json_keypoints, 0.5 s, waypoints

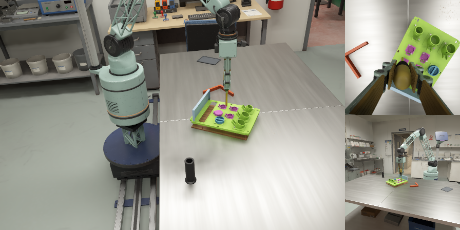R -11 -747 947, 1 0 -100, -90 -43 -1, 34. Base. Camera -1257 -1310 1708, 66 49 -57, 55 -83 -9
{"arm": {"points": [-11.8, -746.8, 1066.7, 13.5, -735.0, 946.9, -35.4, -758.4, 946.5]}, "base": [0.0, 0.0, 0.000]}

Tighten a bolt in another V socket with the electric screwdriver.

{"arm": {"points": [-12.7, -747.7, 1072.0, 8.2, -737.9, 952.2, -31.9, -757.3, 951.9]}, "base": [0.3, 0.3, 0.000]}
